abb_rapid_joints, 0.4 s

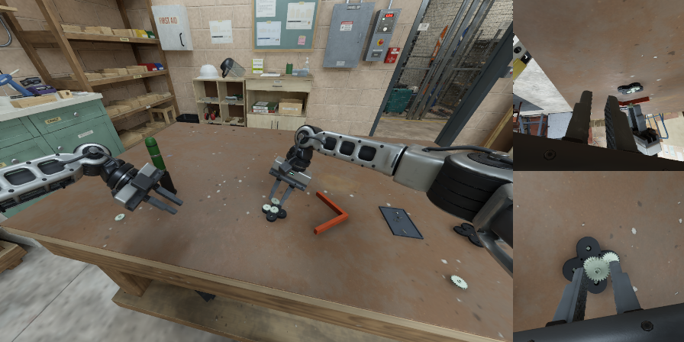R joints 86 17 -93 63 -71 76 -120, 524 -28 68, -14 35 -93, 32 90 29, 26. L joints 67 70 -73 94 -51 70 -98, 435 250 104, 0 -74 -67, 94 -23 25, 17. Torso joints 315. Base. Camera 128 7 446, 82 6 -57, 8 -100 0
T_ROB_R: MoveAbsJ [86.0,17.5,-92.7,63.2,-71.1,76.4,-120.0], vmax, fine, tool0;
T_ROB_R: g_MoveTo 26.5;
T_ROB_L: MoveAbsJ [67.4,70.3,-73.4,93.5,-50.9,70.3,-97.7], vmax, fine, tool0;
T_ROB_L: g_MoveTo 16.6;
Set_torso [315.2];
Set_base [0.0,0.0,0.0];

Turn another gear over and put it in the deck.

T_ROB_R: MoveAbsJ [87.4,1.1,-99.8,40.5,-76.7,86.5,-125.3], vmax, fine, tool0;
T_ROB_R: g_MoveTo 0.0;
T_ROB_L: MoveAbsJ [74.9,71.5,-76.7,87.2,-67.9,81.5,-91.7], vmax, fine, tool0;
T_ROB_L: g_MoveTo 18.9;
